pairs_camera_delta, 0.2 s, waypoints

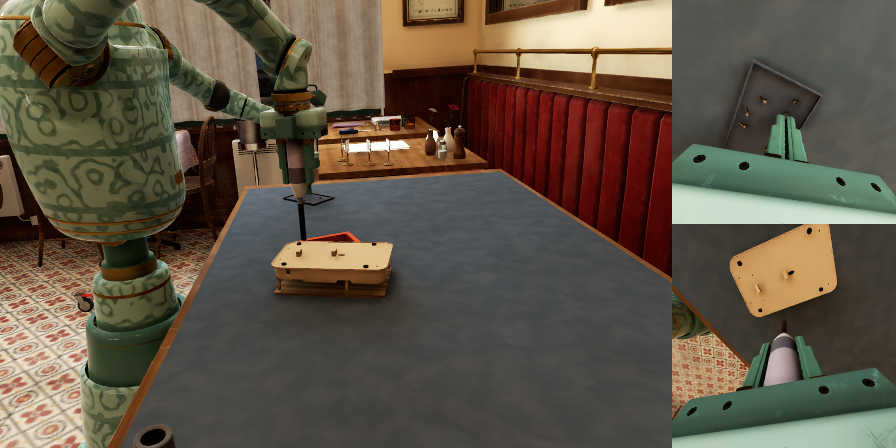R -69 -86 959, 7 95 31, 95 4 -31, 33. L -96 -114 1768, 7 95 31, 50 -30 81, 2. Base. Camera 465, -6 -95 -31

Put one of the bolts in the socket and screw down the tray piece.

R: position x=+0 y=-1 z=+0 rotation rx=+0.1 ry=+0.0 rz=+0.0 grip=-10 | L: position x=+0 y=-8 z=-2 rotation rx=-0.1 ry=+0.0 rz=+0.0 grip=-2 | base forward=+0 left=+0 turn_left=+0.0
